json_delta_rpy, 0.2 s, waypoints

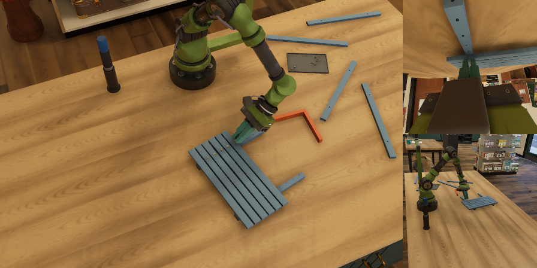R 352 14 47, 9 -67 -74, 98 19 -6, 6. Camera 1026 -385 1171, -53 22 -82, 38 92 -1

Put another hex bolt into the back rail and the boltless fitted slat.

{"arm": {"position": {"x": -0.7, "y": -0.5, "z": -1.6}}}
